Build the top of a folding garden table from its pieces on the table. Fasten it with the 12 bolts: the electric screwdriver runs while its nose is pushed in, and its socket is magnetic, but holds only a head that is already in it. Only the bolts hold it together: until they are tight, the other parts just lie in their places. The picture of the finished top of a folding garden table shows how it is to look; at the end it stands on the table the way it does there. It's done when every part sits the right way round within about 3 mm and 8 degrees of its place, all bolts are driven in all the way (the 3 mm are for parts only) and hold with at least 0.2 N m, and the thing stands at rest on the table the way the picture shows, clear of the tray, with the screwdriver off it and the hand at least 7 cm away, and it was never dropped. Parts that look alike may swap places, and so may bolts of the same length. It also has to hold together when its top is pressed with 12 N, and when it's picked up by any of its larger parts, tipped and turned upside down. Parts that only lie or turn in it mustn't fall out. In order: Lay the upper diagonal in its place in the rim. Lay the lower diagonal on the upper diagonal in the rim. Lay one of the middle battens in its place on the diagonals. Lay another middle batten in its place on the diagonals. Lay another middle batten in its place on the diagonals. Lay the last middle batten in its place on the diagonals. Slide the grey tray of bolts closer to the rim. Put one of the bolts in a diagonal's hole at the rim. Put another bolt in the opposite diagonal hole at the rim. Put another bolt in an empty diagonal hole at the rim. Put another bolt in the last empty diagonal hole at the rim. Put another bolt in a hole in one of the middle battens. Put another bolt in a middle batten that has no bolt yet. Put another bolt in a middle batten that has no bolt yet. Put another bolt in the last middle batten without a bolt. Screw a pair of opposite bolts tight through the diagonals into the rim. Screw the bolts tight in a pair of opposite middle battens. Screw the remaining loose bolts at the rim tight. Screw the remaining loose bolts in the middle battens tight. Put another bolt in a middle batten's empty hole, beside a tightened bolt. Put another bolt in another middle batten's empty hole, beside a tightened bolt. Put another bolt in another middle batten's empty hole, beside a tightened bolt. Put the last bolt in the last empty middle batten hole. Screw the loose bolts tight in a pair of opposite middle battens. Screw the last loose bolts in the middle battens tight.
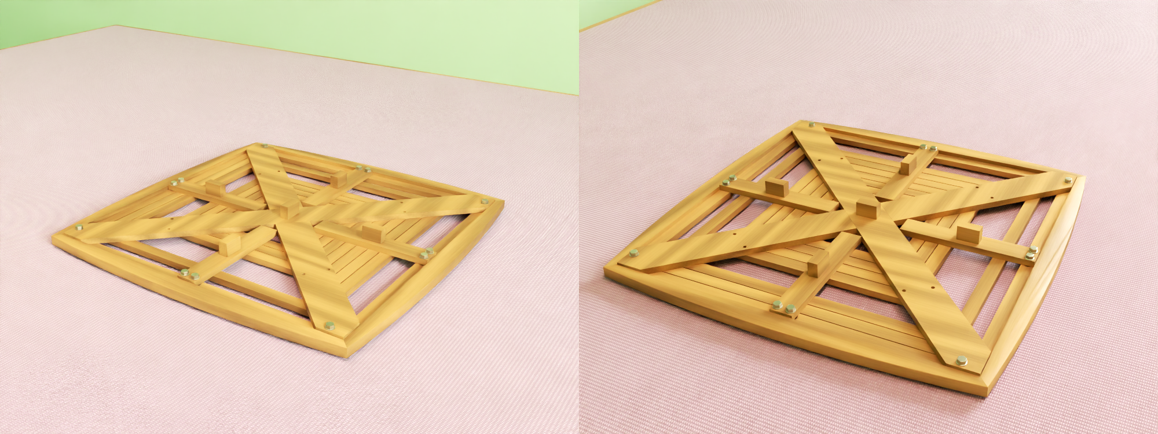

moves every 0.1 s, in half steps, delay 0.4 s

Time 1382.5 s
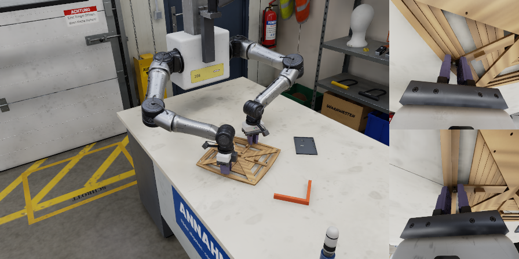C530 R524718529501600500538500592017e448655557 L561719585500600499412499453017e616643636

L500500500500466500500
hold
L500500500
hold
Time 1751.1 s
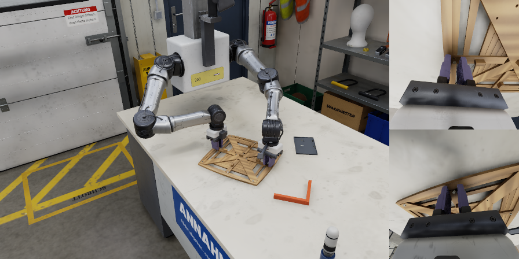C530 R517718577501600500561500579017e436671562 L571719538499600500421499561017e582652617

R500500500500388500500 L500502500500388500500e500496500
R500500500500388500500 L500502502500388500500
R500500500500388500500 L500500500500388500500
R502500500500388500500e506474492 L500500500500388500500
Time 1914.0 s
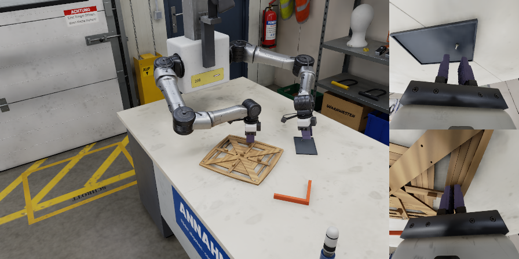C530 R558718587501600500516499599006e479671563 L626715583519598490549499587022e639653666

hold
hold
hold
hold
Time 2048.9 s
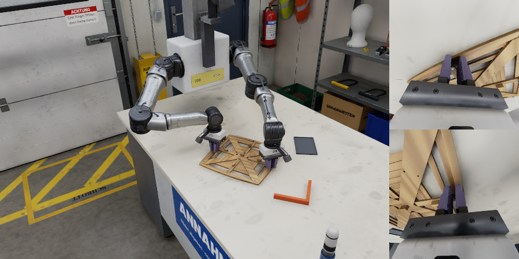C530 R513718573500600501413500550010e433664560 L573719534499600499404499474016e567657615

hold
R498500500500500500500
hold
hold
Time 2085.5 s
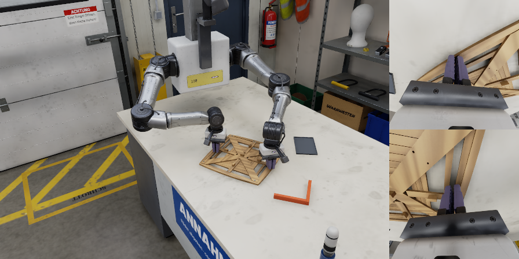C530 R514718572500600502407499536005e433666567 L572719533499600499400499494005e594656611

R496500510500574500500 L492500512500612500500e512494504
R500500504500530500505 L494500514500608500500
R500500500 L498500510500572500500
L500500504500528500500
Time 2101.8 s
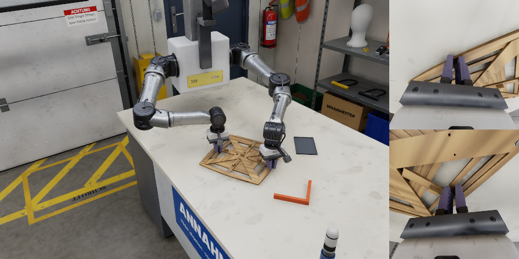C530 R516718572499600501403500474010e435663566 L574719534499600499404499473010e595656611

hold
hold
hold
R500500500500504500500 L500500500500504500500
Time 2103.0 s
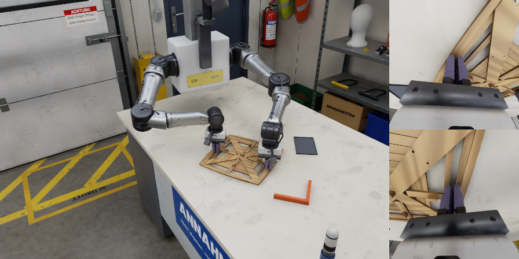C530 R514718573500600502411500545005e432667568 L570719533499600500411499545005e593656611

R498500510500574500500 L498500510500574500500
R500500504500528500515 L500500504500528500514
R500500500500504500505 L502500500500504500505
R500500500
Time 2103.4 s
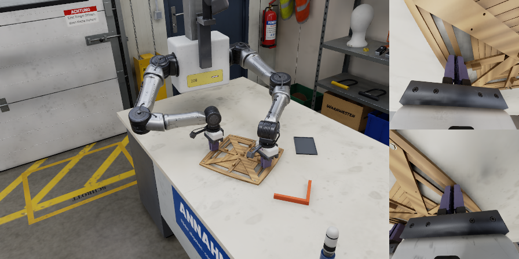C530 R512718575501600501466500594005e430671570 L567719536499600500465499594005e595655611

hold
hold
L498500500
hold
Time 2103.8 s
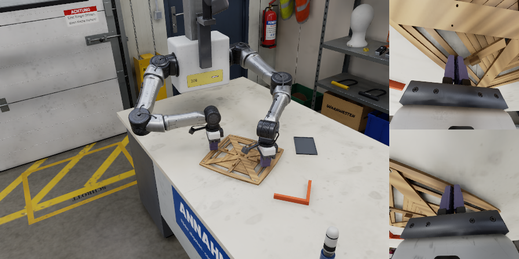C530 R512718576502600501488500599005e429673571 L567719537499600501487499599013e597655612

hold
R500500500500498500500 L500500500500498500500
R502500494500462500500 L502498494500462500500
R504500488500416500500 L504498488500416500500e488498492
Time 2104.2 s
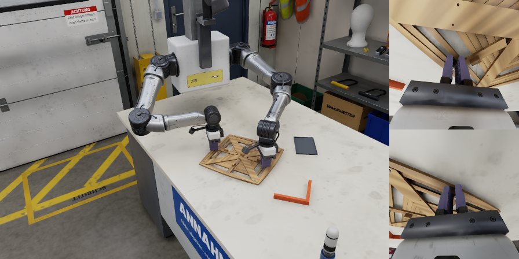C530 R512718576502600501487500599010e429673571 L567719537499600501486499599010e597655612

R506498486500394500500 L508500486500394500500
R510498488500388500506 L510500486500388500506
R514500490500388500500 L512500492500388500500e492500496
R516500494500388500500 L514500496500388500500
R516500498500388500500 L516500498500390500500
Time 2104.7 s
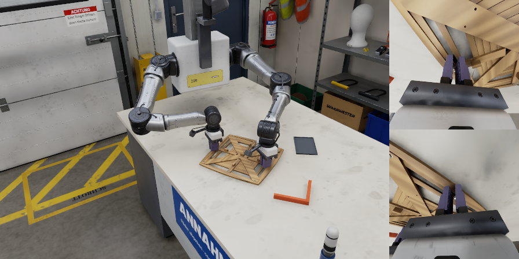C530 R512718575501600501458500591010e430671570 L567719535499600500457499590010e595655611

R516500500500392500500 L516500500500392500500e506500502
R510500500500426500500 L512500500500426500500
L506500500500472500500
R500500500500496500500 L500500500
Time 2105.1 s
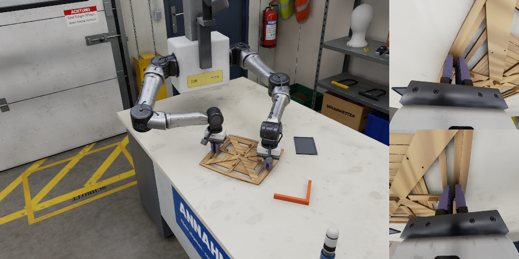C530 R514718573500600502404500527010e433666567 L570719533499600500404499526014e594656611

hold
L498500500
hold
hold
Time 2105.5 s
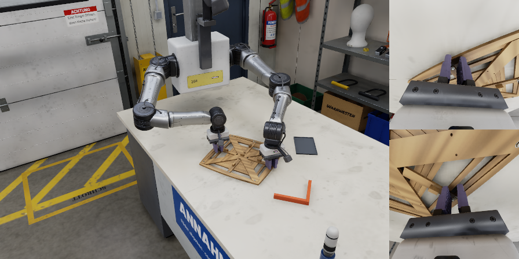C530 R516718572499600502403500474016e435664566 L574719534500600499404499473016e595656611

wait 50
R500500500500500500494 L500500500500498500494
hold
R500500500498500500490 L502500500500500500490
hold
hold
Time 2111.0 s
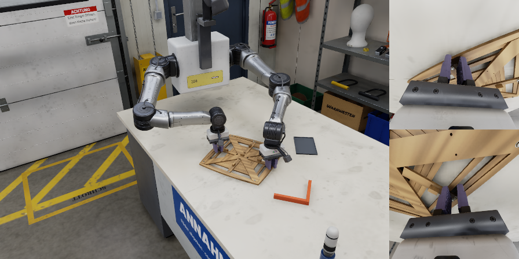C530 R516718572499600502403500474016e435664566 L573719534500600499404499474016e594656611

hold
hold
hold
hold
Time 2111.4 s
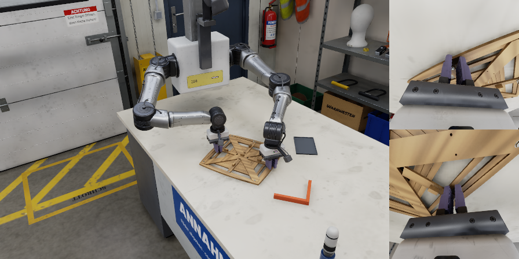C530 R516718572499600501403500474006e435664566 L573719534500600499404499473009e595656611

hold
R496500500500520500500 L496502500500522500500
R490500498500566500500e488504504 L490502500500566500500
R486500500502600500500 L486502502500598500500
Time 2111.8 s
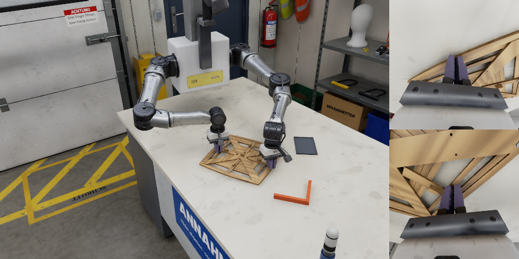C530 R516718572499600501403500474005e435664566 L573719534500600499404499473005e595656611

R484500504500610500500 L484502504500610500500
R486500508500612500500 L486502508500612500500
R488500510500610500500 L488502510500612500500e508496502
R490500512500612500500 L490502512500612500500
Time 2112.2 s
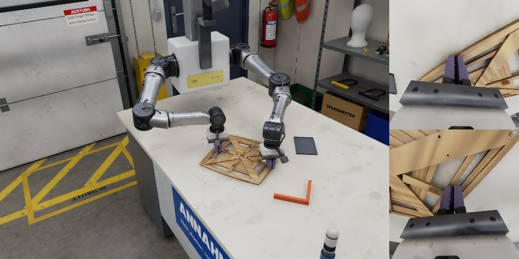C530 R515718572500600501400500497005e434665567 L572719533499600499400499496005e594656611

R492500514500612500500 L492502514500612500500
R496500512500590500500 L496502512502590500500e510496504
R498500508500546500500e498506502 L500502506502546500500
R500500502500512500514 L500500502500512500515
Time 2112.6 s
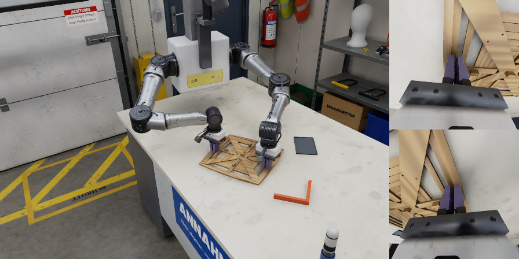C530 R513718574501600501431500573005e431669569 L568719534499600500431499572005e595656611

R500500500500502500505 L502500500500500500505
hold
R500498500
hold
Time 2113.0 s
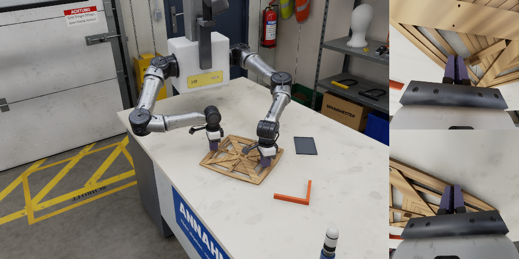C530 R512718576501600500487500599005e430673570 L566719537499600502486498599005e596655612

hold
hold
hold
R502500498500478500500 L500500498500480500500
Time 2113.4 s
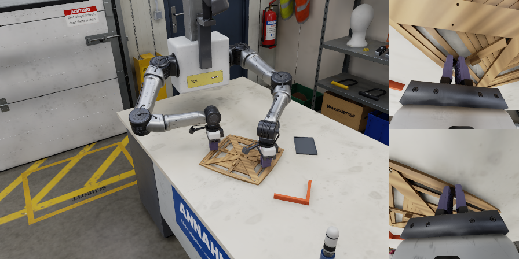C530 R512718576501600500488500599010e430673570 L567719537499600502486498599010e597655612

R504500490500434500500 L502500492498434500500
R506500486500400500500 L506500486498400500500
R508500486500388500500 L510500486500390500500
R512500490500388500500 L512500490500388500500e490500496
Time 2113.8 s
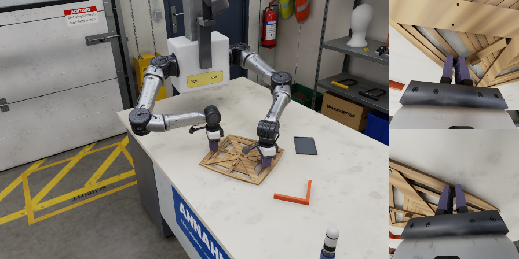C530 R512718576501600500486500599010e430672570 L567719537499600502484498599010e596655611

R514500494500388500500 L512500492500388500500
R516500496500388500500 L516500494500388500500
R516500498500388500500 L516502500500388500500e506500502
R512500500500408500500 L514500502500410500500
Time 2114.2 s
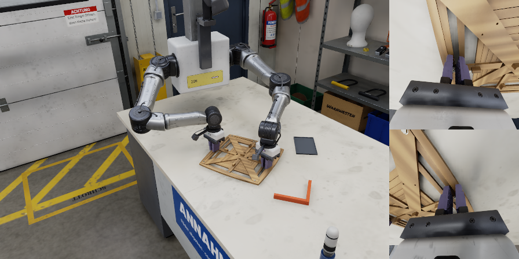C530 R513718574501600501430500571010e431669568 L569719534499600500429499571010e595656611

R508500502500454500500 L508500500500454500500
R502500502500488500496 L500500500500488500496
hold
hold
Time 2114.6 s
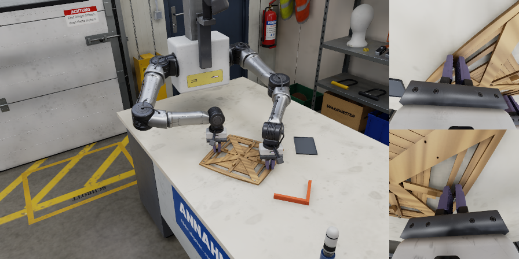C530 R515718572500600501400500494010e434664567 L572719534499600499400499493010e594656611

hold
hold
hold
hold
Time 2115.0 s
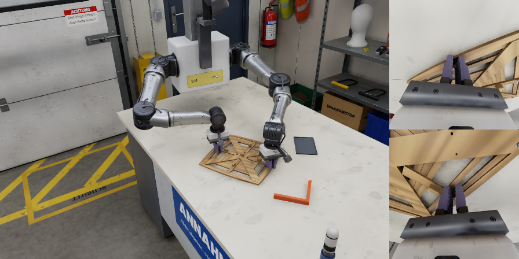C530 R516718572500600501404500473010e435663566 L573719534499600499404499473009e594656611

R500500500500500500497
R496500500500522500500 L498500500500520500500
R490500498500566500500 L492500498500566500500
R486502500500600500508 L486500500500600500500
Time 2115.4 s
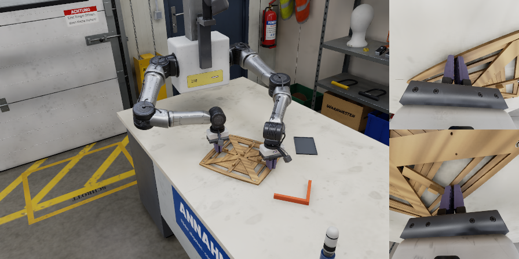C530 R516718572500600501404500474005e435663566 L573719534499600499404499473006e594656611

R484502502500610500500 L484500502500610500500e500494498
R484500506502612500500 L486500506500612502500
R486500508500612500500 L488500508500612500500
R488500512500612502500 L490500512500612500500e508496504
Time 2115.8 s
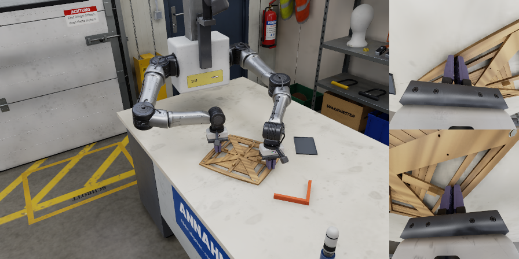C530 R515718572500600501400500497004e434664567 L572719533499600499400499496006e594656611

R492500514502612500500 L492500514500612500500
R496502512500590500500 L496500512500590500500
R498500506500546500500 L498500506500546500500
R500500502500512500514 L500500502500512500504
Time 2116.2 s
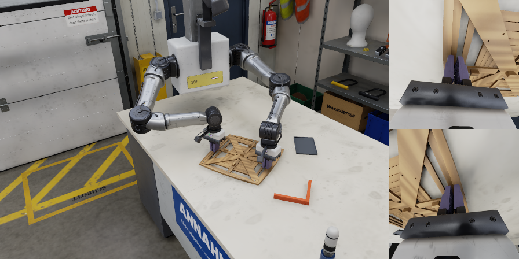C530 R513718574501600501431500573005e431670568 L568719534499600500431499572006e595656611

R500500500500502500505 L500498500
hold
hold
R502498496500478500500 L500498496500478500500
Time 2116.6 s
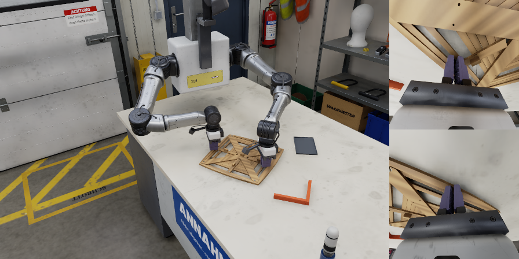C530 R512718576501600501487500599005e430673570 L567719537499600501486499599006e597656612

R504498490500432500500 L502500490500434500500e490496494
R506500486500400500500 L506500486500400500500
R508500488500390500500 L510498486500390500500
R512500490500388500506 L512500490500390500506
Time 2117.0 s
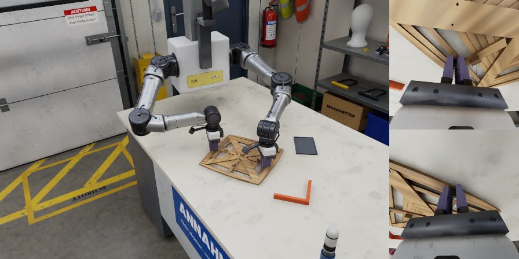C530 R512718576501600501488500599010e430673570 L567719537499600501486499599010e597656612

R514500492500388500500 L514502494500388500500e494498498
R516500496500388500500 L516500496500386500500
R516500498500388500500 L516500498500388500500
R512500500500408500500 L514502500500410500500
